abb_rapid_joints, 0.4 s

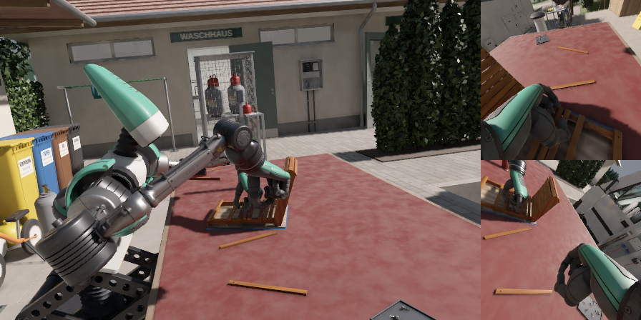R joints 153 89 -106 110 111 -79 -15, 491 -343 194, 0 0 -100, 77 64 0, 0, tips 17 39 105, 19 50 107, 7 44 66, -10 41 59, -21 40 53. L joints 85 42 -60 109 98 -73 5, 467 14 54, -39 -14 -91, -45 89 6, 13, tips 17 -27 107, 17 -67 107, 6 -44 74, -10 -40 66, -22 -39 60. Torso joints 94. Base. Camera 357 -1045 481, 11 97 -22, 99 -14 -9
T_ROB_R: MoveAbsJ [152.9,88.9,-105.8,110.0,110.9,-79.2,-15.3], vmax, fine, tool0;
T_ROB_R: g_MoveTo 0.0;
T_ROB_R: Set_thumb [17.4,38.5,105.4];
T_ROB_R: Set_index [19.4,50.4,106.9];
T_ROB_R: Set_middle [6.6,43.6,66.0];
T_ROB_R: Set_ring [-9.9,41.2,59.3];
T_ROB_R: Set_little [-21.3,40.3,53.3];
T_ROB_L: MoveAbsJ [84.6,42.2,-59.7,109.2,98.0,-73.2,5.3], vmax, fine, tool0;
T_ROB_L: g_MoveTo 12.8;
T_ROB_L: Set_thumb [17.3,-27.4,106.5];
T_ROB_L: Set_index [17.5,-66.7,107.3];
T_ROB_L: Set_middle [6.4,-43.6,74.1];
T_ROB_L: Set_ring [-9.7,-40.4,66.1];
T_ROB_L: Set_little [-21.6,-39.0,60.0];
Set_torso [94.4];
Set_base [0.0,0.0,0.0];

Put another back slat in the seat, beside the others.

T_ROB_R: MoveAbsJ [152.7,89.0,-105.9,110.0,110.8,-79.2,-15.5], vmax, fine, tool0;
T_ROB_R: g_MoveTo 0.1;
T_ROB_R: Set_thumb [17.5,40.4,104.5];
T_ROB_R: Set_index [19.4,49.2,106.3];
T_ROB_R: Set_middle [6.5,43.7,66.0];
T_ROB_R: Set_ring [-9.9,41.3,59.3];
T_ROB_R: Set_little [-21.1,40.3,53.1];
T_ROB_L: MoveAbsJ [87.1,25.7,-64.4,97.2,95.9,-72.7,-2.2], vmax, fine, tool0;
T_ROB_L: g_MoveTo 13.5;
T_ROB_L: Set_thumb [17.2,-27.2,106.5];
T_ROB_L: Set_index [16.7,-66.4,107.2];
T_ROB_L: Set_middle [6.3,-43.7,73.6];
T_ROB_L: Set_ring [-9.7,-40.0,65.6];
T_ROB_L: Set_little [-21.5,-39.0,60.1];
Set_base [0.1,-0.1,0.0];
